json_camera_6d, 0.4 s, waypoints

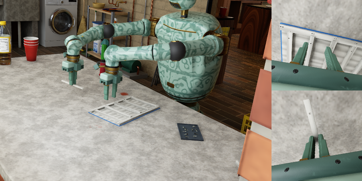R -337 -43 1810, -8 94 34, 63 -22 75, 10. L -125 27 1643, -9 94 33, 63 -21 75, 44. Base. Camera 1415, 9 -94 -34
{"right": {"position": [-0.337, -0.043, 1.810], "rotation": [-0.775, -0.274, 0.570, 0.627, -0.216, 0.748], "gripper": 0.010}, "left": {"position": [-0.125, 0.027, 1.643], "rotation": [-0.775, -0.277, 0.568, 0.626, -0.208, 0.752], "gripper": 0.044}, "base": [0.000, 0.000, 0.000]}

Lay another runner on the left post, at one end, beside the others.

{"right": {"position": [-0.337, -0.043, 1.810], "rotation": [-0.774, -0.274, 0.571, 0.628, -0.216, 0.748], "gripper": 0.000}, "left": {"position": [-0.125, 0.027, 1.643], "rotation": [-0.775, -0.278, 0.568, 0.626, -0.208, 0.752], "gripper": 0.044}, "base": [0.000, 0.010, 0.000]}
